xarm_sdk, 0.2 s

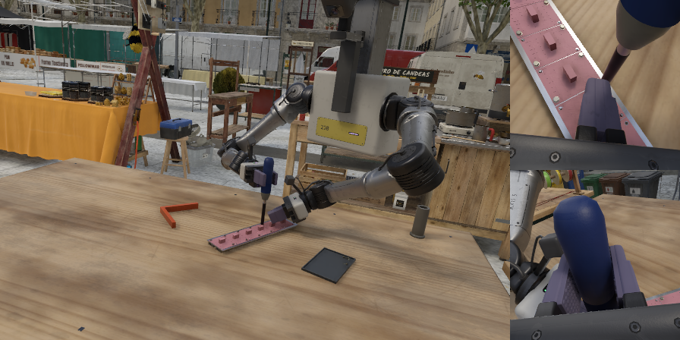R 446 -9 168, 27 96 1, 96 -27 1, 31. L 429 12 45, 66 -57 -48, -65 -76 0, 0. Base. Camera 1240 689 501, -69 -66 -28, -71 70 9
right.set_servo_cartesian([446.3, -8.8, 168.1, 39.3, -89.2, -144.7])
right.set_gripper_position(284)
left.set_servo_cartesian([429.2, 11.9, 45.2, 179.8, -61.2, -40.5])
left.set_gripper_position(0)
base.move(0.0, 0.0, 0.0)

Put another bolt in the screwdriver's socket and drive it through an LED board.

right.set_servo_cartesian([445.4, -8.6, 186.0, 40.4, -88.9, -145.6])
right.set_gripper_position(2)
left.set_servo_cartesian([427.8, 12.4, 41.3, 179.8, -60.7, -40.4])
left.set_gripper_position(4)
